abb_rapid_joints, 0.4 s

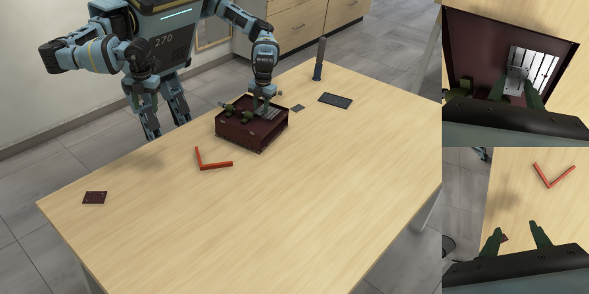R joints 112 71 -81 107 93 -100 97, 444 -402 1046, 0 0 -100, 87 48 0, 58. L joints 89 16 -75 72 -111 89 152, 570 83 875, 2 -4 -100, 99 17 1, 38. Torso joints 457. Base. Camera 1433 -1020 1768, -55 55 -62, 71 71 0
T_ROB_R: MoveAbsJ [111.5,70.9,-81.0,107.0,93.4,-99.8,97.4], vmax, fine, tool0;
T_ROB_R: g_MoveTo 58.0;
T_ROB_L: MoveAbsJ [89.5,16.4,-75.1,71.6,-111.3,89.3,152.0], vmax, fine, tool0;
T_ROB_L: g_MoveTo 38.4;
Set_torso [456.7];
Set_base [0.0,0.0,0.0];

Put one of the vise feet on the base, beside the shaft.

T_ROB_R: MoveAbsJ [111.5,70.9,-81.0,106.9,93.5,-99.8,97.4], vmax, fine, tool0;
T_ROB_L: MoveAbsJ [90.1,14.8,-76.2,69.7,-111.9,90.8,152.2], vmax, fine, tool0;
T_ROB_L: g_MoveTo 28.5;
